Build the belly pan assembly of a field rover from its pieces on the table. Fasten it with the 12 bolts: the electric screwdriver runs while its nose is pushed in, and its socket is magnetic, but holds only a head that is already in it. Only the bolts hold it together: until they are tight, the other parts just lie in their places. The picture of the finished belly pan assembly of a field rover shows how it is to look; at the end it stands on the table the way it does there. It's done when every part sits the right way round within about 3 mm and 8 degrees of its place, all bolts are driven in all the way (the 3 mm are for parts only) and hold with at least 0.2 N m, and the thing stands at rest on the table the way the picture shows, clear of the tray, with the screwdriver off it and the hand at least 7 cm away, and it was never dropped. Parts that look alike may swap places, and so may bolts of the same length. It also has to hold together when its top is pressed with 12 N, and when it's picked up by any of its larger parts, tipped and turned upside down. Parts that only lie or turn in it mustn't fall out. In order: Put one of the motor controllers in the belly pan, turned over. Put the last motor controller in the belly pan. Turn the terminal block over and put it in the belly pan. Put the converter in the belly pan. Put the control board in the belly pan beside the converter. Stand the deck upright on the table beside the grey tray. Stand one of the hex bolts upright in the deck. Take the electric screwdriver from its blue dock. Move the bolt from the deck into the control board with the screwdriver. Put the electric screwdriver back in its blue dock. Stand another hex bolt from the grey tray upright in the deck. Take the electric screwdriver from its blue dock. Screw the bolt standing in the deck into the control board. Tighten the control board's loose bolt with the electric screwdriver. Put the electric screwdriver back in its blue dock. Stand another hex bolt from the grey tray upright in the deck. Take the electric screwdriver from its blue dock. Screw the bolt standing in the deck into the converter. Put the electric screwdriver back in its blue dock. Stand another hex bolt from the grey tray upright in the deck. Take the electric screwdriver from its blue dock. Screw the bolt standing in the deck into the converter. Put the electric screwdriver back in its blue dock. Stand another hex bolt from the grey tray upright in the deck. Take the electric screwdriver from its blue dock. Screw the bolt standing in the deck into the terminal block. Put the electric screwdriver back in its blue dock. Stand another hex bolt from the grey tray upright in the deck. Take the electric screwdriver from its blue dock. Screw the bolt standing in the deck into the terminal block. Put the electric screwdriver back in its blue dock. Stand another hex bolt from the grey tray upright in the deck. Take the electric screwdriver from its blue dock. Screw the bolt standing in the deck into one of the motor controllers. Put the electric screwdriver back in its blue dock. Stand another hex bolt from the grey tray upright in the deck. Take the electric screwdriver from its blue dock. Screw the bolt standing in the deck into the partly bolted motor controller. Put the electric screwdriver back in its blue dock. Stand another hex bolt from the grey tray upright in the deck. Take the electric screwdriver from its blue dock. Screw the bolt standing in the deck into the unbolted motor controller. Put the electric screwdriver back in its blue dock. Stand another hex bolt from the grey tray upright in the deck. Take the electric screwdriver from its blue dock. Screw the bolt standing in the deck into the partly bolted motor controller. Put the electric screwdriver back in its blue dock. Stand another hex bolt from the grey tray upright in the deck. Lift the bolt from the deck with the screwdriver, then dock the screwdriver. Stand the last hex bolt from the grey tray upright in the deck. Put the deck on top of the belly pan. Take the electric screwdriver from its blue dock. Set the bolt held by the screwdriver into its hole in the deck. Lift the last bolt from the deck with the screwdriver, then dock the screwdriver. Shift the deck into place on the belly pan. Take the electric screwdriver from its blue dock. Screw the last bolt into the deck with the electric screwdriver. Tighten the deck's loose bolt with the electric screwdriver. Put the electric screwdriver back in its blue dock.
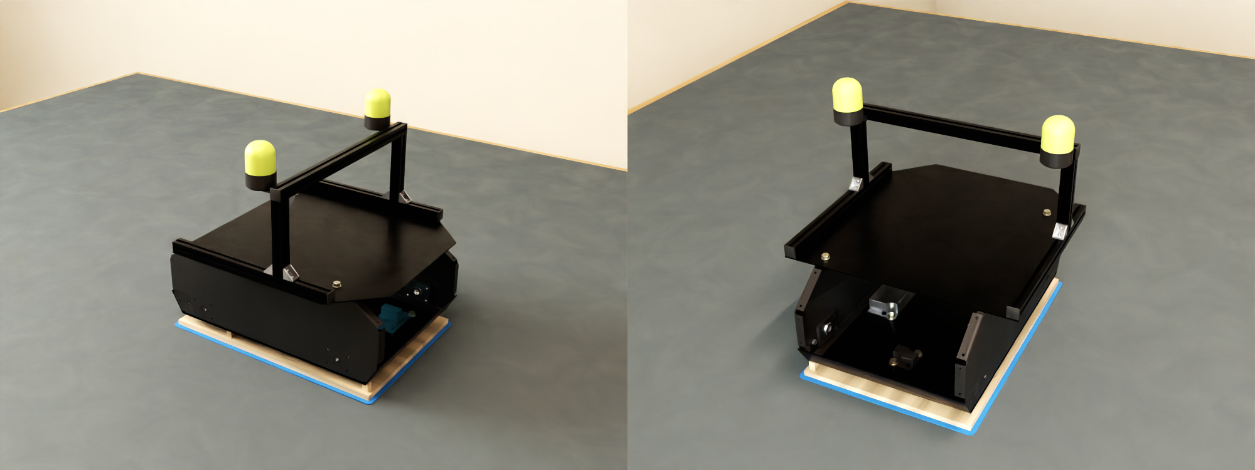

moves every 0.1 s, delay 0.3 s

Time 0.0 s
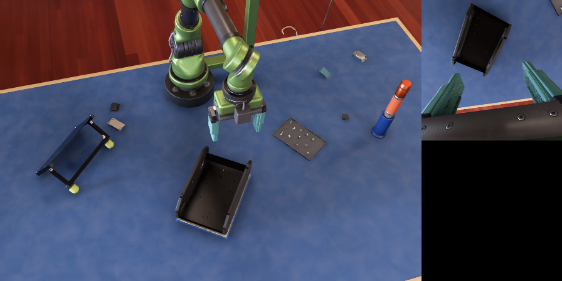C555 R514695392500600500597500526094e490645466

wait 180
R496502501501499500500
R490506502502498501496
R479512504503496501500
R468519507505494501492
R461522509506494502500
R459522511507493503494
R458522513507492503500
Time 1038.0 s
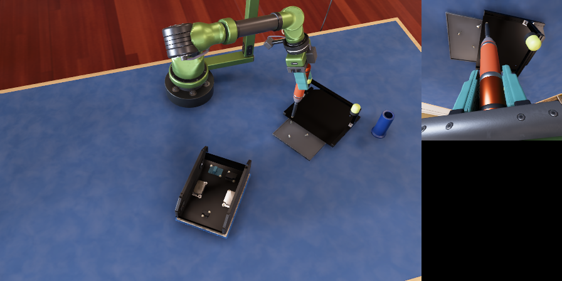C555 R570728461532594487535501594034e481664436

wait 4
R499500500
R499501500
R499502500
R499502500
R500503500
R500504500
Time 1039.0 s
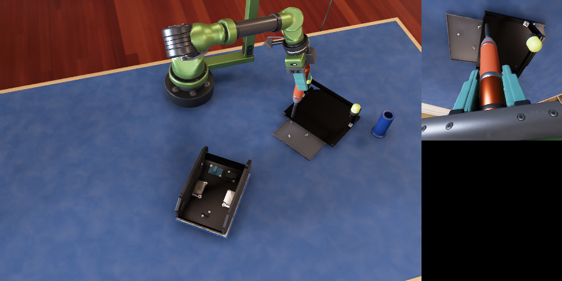C555 R570728461532594487535501594034e481664436

R500504500
R499504500
R500504499
R501504499
hold
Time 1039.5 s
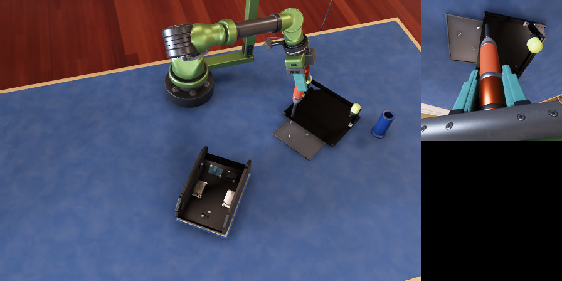C555 R570729461532594487535501594034e481665436

hold
R500502501
hold
R499503501
R499503500
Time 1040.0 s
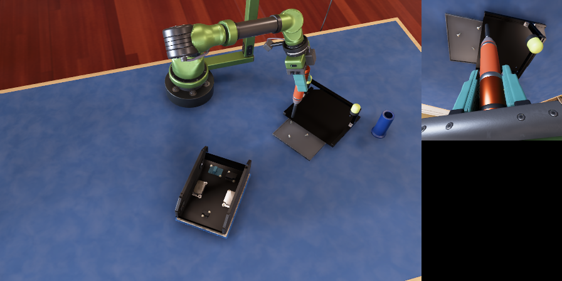C555 R570730461532594487535501594034e482665436

R499502499
R499502499
R499502499
hold
R500502499
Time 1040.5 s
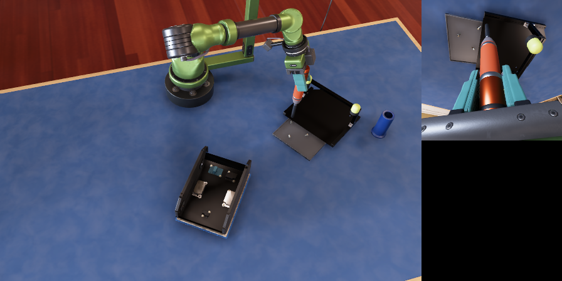C555 R570730461533594487535501594034e481665436

hold
R500502500
R500501501
R500498501
R500495501
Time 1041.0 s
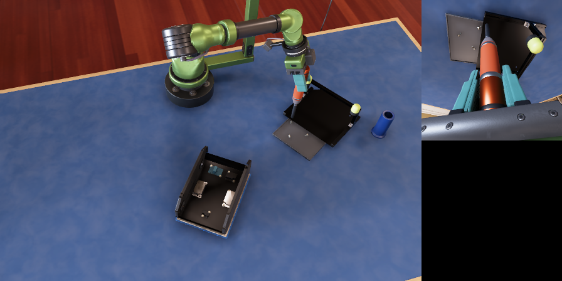C555 R570729461533594487535501594034e481665436

R500491500
R496489499
R488489499
R480490500
R474491499
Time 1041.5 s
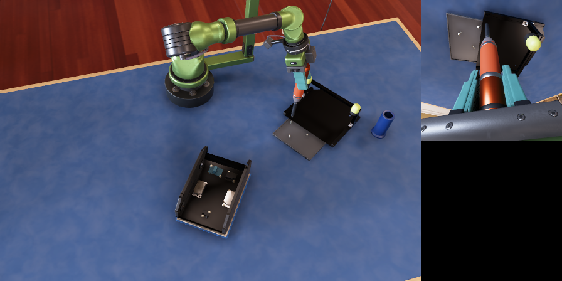C555 R570727461532594487535501594034e481664437

R476494499
R488497499
R497499500
Re501503497
hold
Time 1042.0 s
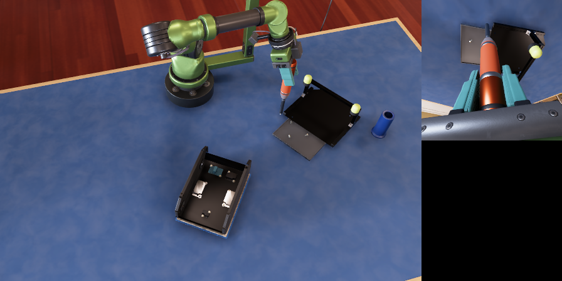C555 R559723460533594487535501594034e469664438

hold
hold
hold
hold
hold
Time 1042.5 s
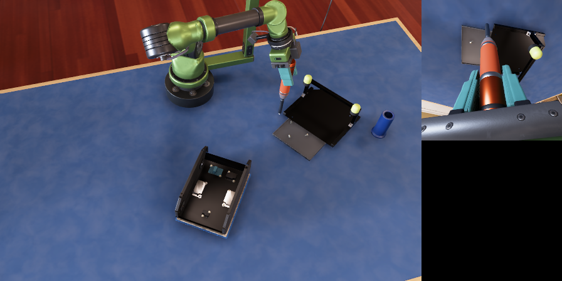C555 R558723460532594487535501594034e469665437

hold
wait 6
R500497499
R500492498
R498484494500502500500
R495476486500505500500
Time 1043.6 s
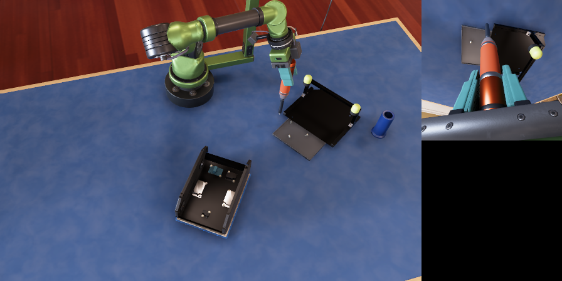C555 R558723460532594487535501594034e469665437

R492471478500508500500
R488471470500512499500
R484473464500514500500
R480476460500515500500
R478478458500515500500e481499510
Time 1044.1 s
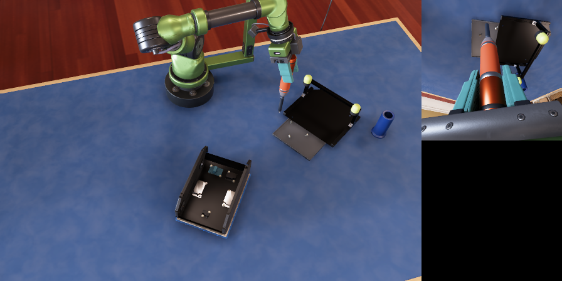C555 R556711453531594484543501590034e464663440

R476481458499515500500
R474485458499515500500
R472488458500516500500
R471490459500516500500e487506501
R469490461499516500500e488512494
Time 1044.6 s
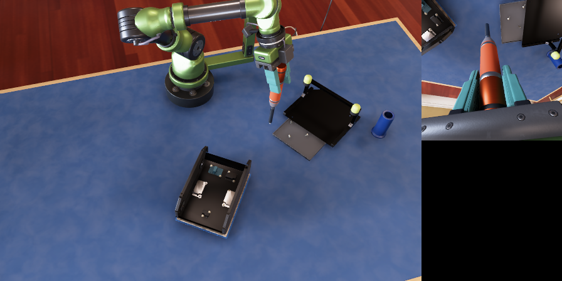C555 R545700433526594477565500576034e454661446

R467491462500515500500e488515492
R465494464500515500500e488515493
R463497465500516500500e487516494
R461500466499516500500e486518493
R460503469500515500500e486522491
